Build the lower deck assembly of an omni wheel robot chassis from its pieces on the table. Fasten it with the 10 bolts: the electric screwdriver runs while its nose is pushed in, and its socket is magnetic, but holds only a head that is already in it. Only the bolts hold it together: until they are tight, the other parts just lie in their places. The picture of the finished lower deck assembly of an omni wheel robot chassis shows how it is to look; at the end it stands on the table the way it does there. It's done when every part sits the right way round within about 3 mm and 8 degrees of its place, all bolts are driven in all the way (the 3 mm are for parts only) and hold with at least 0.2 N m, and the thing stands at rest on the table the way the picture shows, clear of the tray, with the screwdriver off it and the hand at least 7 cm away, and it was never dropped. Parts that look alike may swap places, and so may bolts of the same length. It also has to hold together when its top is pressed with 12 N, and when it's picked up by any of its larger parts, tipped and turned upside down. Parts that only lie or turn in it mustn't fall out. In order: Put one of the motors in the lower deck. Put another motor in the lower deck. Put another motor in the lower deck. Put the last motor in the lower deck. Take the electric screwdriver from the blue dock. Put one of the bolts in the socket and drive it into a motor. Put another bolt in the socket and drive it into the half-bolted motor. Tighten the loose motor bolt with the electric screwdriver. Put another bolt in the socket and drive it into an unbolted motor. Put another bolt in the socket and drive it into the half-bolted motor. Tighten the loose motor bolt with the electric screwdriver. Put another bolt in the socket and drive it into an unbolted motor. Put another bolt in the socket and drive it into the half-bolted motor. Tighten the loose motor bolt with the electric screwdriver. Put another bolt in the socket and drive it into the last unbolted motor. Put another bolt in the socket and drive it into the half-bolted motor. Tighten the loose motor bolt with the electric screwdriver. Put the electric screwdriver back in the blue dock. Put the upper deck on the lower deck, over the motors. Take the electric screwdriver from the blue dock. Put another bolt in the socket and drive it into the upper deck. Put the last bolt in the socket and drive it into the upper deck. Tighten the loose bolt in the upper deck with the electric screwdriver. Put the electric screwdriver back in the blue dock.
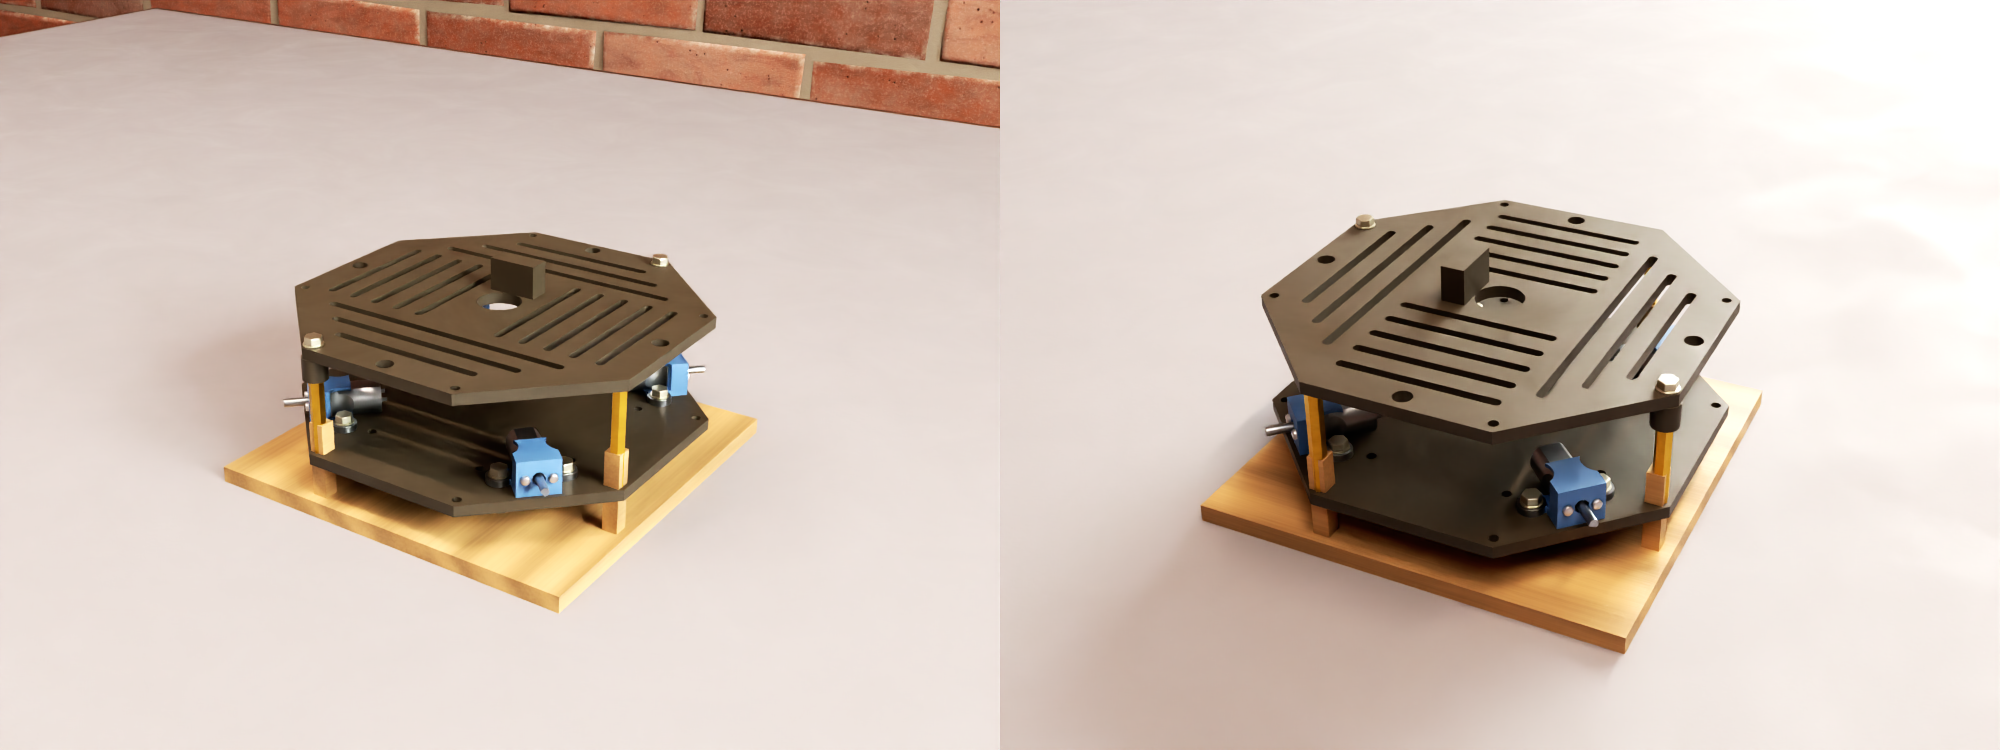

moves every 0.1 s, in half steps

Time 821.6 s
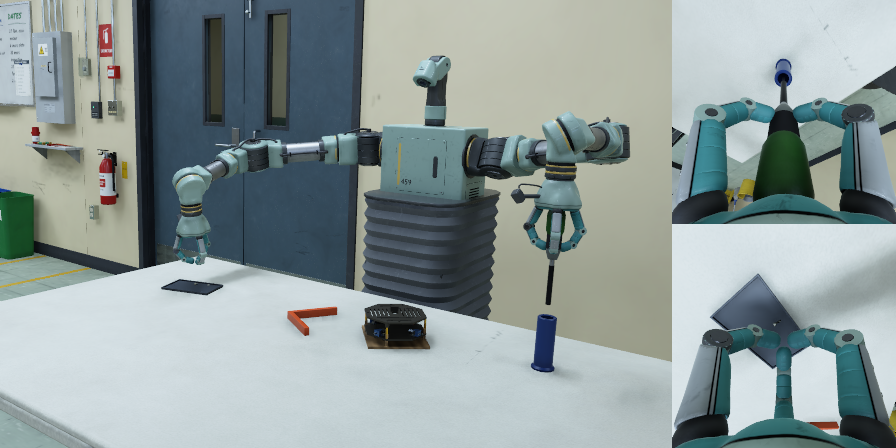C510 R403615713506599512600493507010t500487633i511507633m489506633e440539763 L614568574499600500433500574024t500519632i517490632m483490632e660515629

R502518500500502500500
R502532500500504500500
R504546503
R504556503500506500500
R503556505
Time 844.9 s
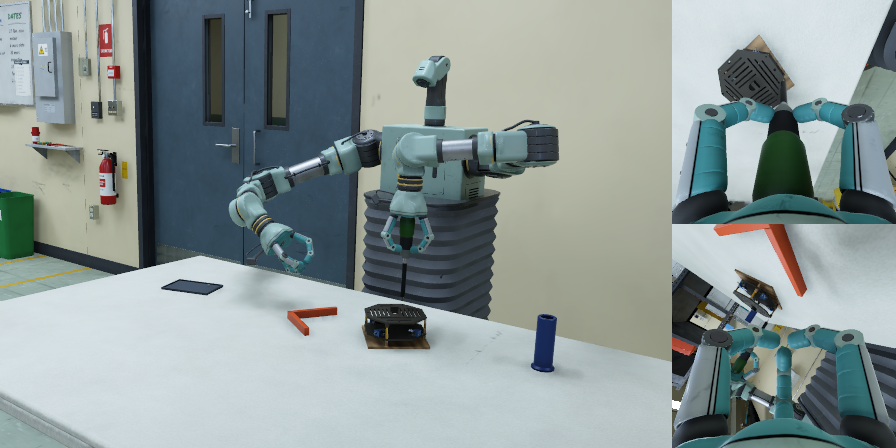C510 R482603664570557457546510588010t500487632i511507633m488507632e446563760 L545583630499600501505499600024t500519632i517490632m483490632e616517619

R387514573552514526500
R389514573552518528500
R391514574550518529500
R393512574550520529500
R395514574547522531500
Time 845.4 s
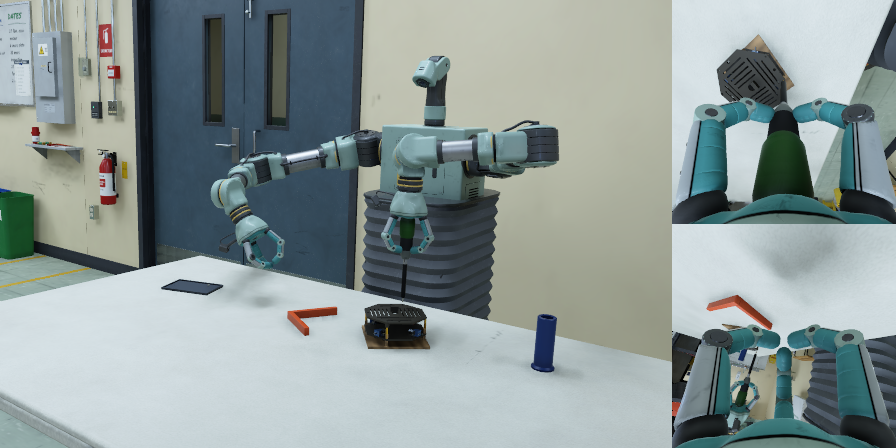C510 R459607679553581473557490582010t500487632i511507633m488507632e442551764 L545584630499600501506499600024t500519632i517490632m483490632e616517619

R395512574547524531500
R393514572545524535500
R391512572543524534500
R391514572540524536500
R391516574540526538500
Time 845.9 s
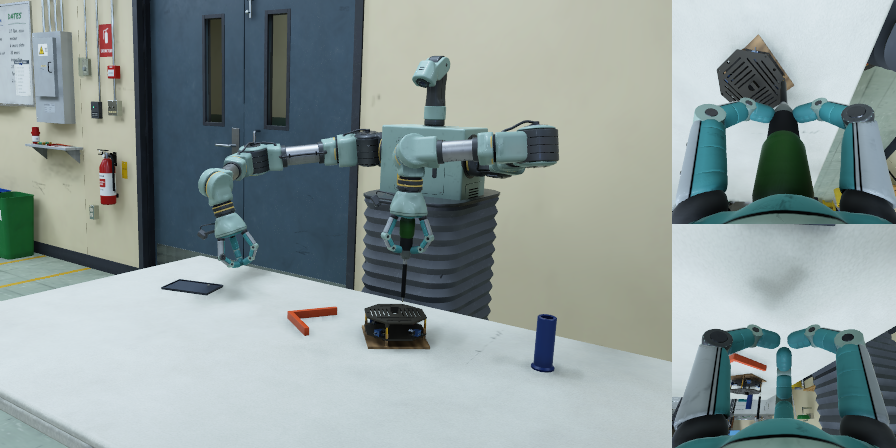C510 R437611694530595492572482567010t500487632i511507633m488507632e440542766 L545584630499600501506499600024t500519632i517490632m483490632e616517619

R391518576538526539500
R393516574535528541500
R402516568532524538500
R416516558526522533500
R439516544522516526500 L502496500
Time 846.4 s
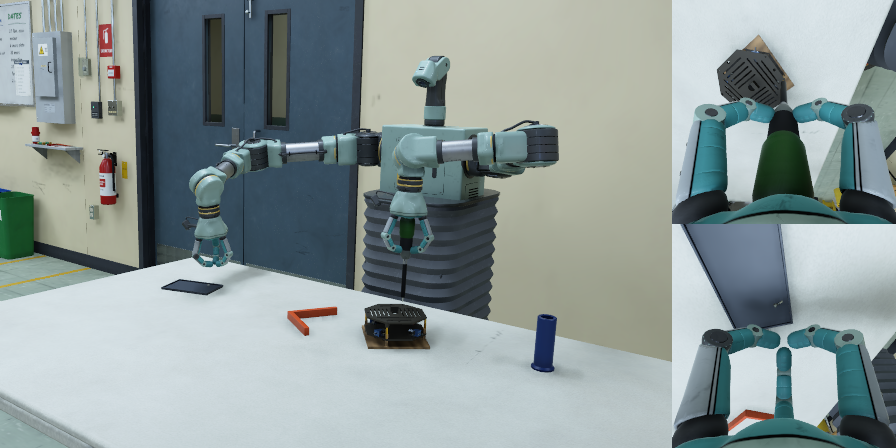C510 R416615708506599511586489550010t500487632i511507633m488507632e440539765 L545584630499600501506499600024t500519632i517490632m483490632e616517619

R462514530515510517500
R481510517508506512500
hold
hold
hold
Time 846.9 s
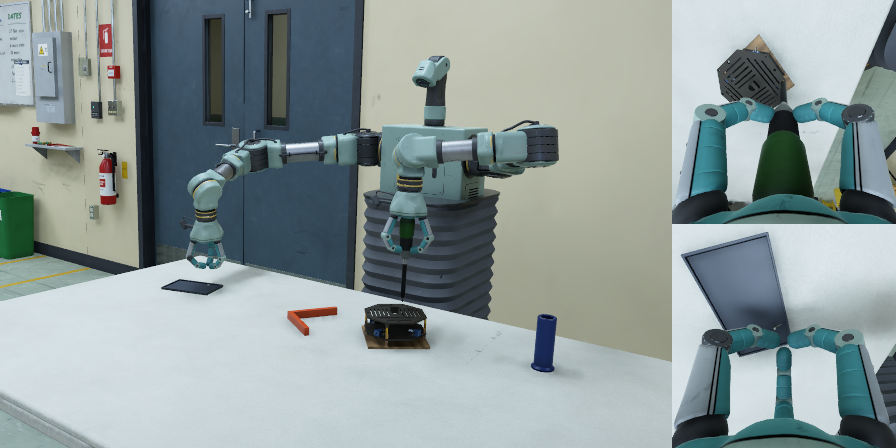C510 R412617711500599516588492546010t500487632i511507633m488507632e440539764 L545584630499600501506499600024t500519632i517490632m483490632e616517619

R504498503500500500500
hold
hold
hold
R502496500
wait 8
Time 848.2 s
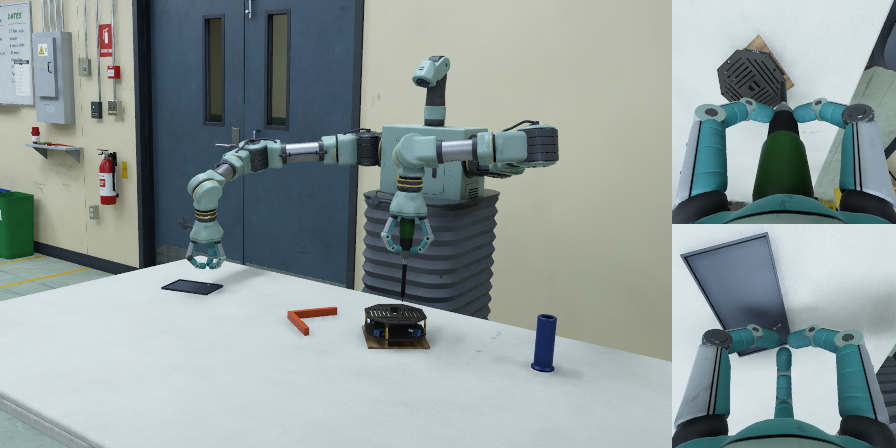C510 R412618711501599516588492546010t500487632i511507633m488507632e440539764 L545584630499600501506499600024t500519632i517490632m483490632e616517619

hold
hold
hold
hold
hold
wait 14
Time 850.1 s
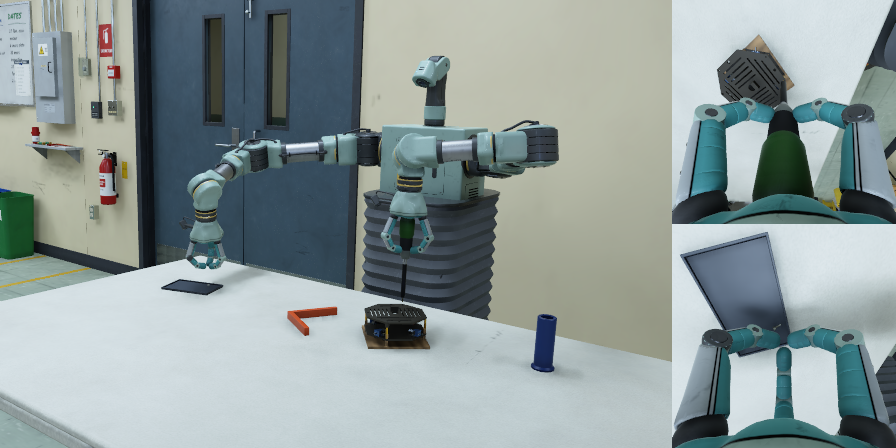C510 R412618711501599516588492546010t500487632i511507633m488507632e440539764 L545584630499600501506499600024t500519632i517490632m483490632e616517619

hold
hold
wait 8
L504500501
L504502501
L504504501
